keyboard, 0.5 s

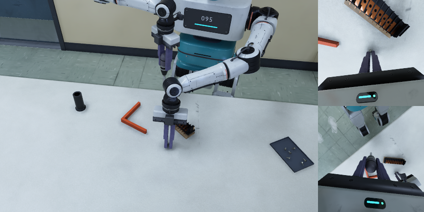R 26 760 1022, 0 100 0, 59 0 -81, 35. L 39 945 734, -4 97 -25, 99 0 -15, 8. Base. Camera 961, 0 70 71, 100 0 0

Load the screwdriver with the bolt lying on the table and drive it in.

R> x10 L> f1 s1 x8
